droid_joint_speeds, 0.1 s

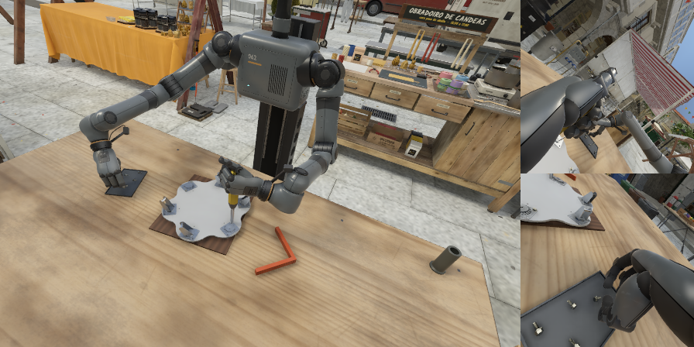R joints 31 42 -18 70 79 -69 -45, 627 -304 25, -9 11 -99, 63 77 3, 3, tips 17 33 107, 25 60 109, 6 44 74, -13 40 66. L joints 10 17 2 98 112 -69 13, 531 74 230, -36 -92 12, -93 35 -14, 0, tips 70 -93 79, 24 -37 70, 6 -36 68, -12 -33 65. Torso joints 637. Camera 1036 405 690, -72 -30 -63, -46 88 11

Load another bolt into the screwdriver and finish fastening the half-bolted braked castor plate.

[0.34, -0.10, -0.07, -0.56, 0.18, -0.32, -0.56, 0.98, 0.000, 0.000, 0.000, 0.000, 0.000, 0.000, 0.000, 0.000, 0.000, 0.000, 0.000, 0.000, 0.00, 0.00, 0.00, 0.00, 0.00, 0.00, 0.00, 1.00, 0.000, 0.000, 0.000, 0.000, 0.000, 0.000, 0.000, 0.000, 0.000, 0.000, 0.000, 0.000, 0.000]
